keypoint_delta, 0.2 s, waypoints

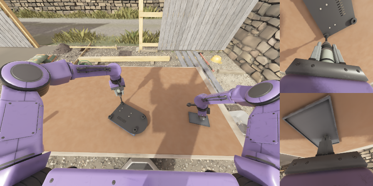R 490 702 329, 39 91 -17, 40 0 92, 2. L -150 547 452, 0 100 -1, -95 0 -32, 34. Base. Camera 722, 0 77 64, 100 0 0

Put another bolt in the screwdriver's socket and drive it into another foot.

R500500501502500503498501495 L500505500523501508477501493 B500500500
